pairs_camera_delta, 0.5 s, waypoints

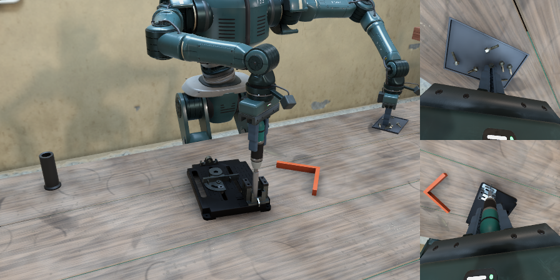R 117 7 988, 0 89 45, -61 36 -71, 30. L 674 -70 1544, 0 89 45, -46 40 -79, 4. Base. Camera 655, 0 -89 -45

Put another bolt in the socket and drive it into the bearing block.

R: position x=+1 y=-1 z=+3 rotation rx=+0.2 ry=+0.0 rz=-0.1 grip=-30 | L: position x=+0 y=+0 z=+1 rotation rx=+0.1 ry=+0.1 rz=+0.0 grip=-4 | base forward=+0 left=+0 turn_left=+0.0
